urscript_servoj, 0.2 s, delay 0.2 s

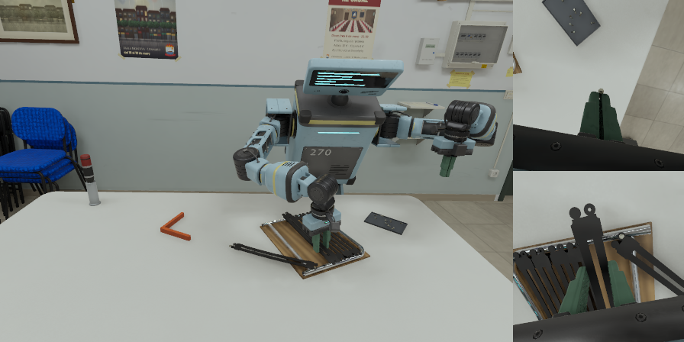R joints 104 26 -77 79 -99 91 26, 581 -139 77, -5 9 -99, 41 -91 -10, 26. L joints 123 60 -70 115 -78 111 -122, 438 299 276, 0 0 -100, 0 100 0, 2. Torso joints 378. Base. Camera 1355 -376 654, -92 3 -38, 2 100 2
servoj([1.8144, 0.4616, -1.3402, 1.3710, -1.7326, 1.5900, 0.4542]) # right
rq_move(194) # right
servoj([2.1403, 1.0421, -1.2150, 2.0036, -1.3600, 1.9294, -2.1364]) # left
rq_move(251) # left
set_torso([0.378])
set_base([0.000, 0.000, 0.0000])

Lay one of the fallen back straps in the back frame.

servoj([1.8098, 0.4505, -1.3382, 1.3751, -1.7330, 1.5846, 0.4819]) # right
rq_move(216) # right
rq_move(255) # left
